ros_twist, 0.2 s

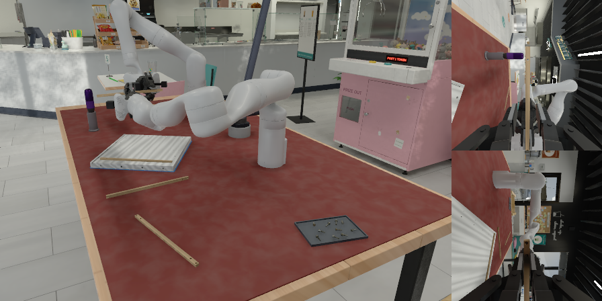R 342 -134 212, 0 100 0, 0 0 100, 8. L 466 -49 210, 0 -100 0, 0 0 100, 30. Camera 730 1251 489, -44 -82 -36, -88 47 0

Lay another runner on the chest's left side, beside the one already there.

right_twist: {linear: {x: 0.000, y: 0.000, z: 0.000}, angular: {x: 0.00, y: 0.00, z: 0.00}}
right_gripper: {position: 0.000}
left_twist: {linear: {x: -0.008, y: -0.030, z: 0.002}, angular: {x: -0.01, y: -0.05, z: 0.03}}
left_gripper: {position: 0.030}
